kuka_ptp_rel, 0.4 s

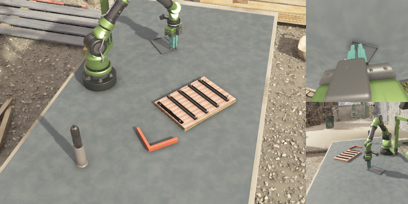R joints -48 38 6 95 -19 55 62, 282 363 35, 0 0 -100, -35 -94 0, 10. Camera 716 -1380 1203, -23 71 -66, 96 29 -2

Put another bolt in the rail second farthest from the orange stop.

PTP_REL {A1 -2.78, A2 -0.15, A3 0.50, A4 2.25, A5 0.12, A6 -2.40, A7 2.49}
GRIP(9.8)
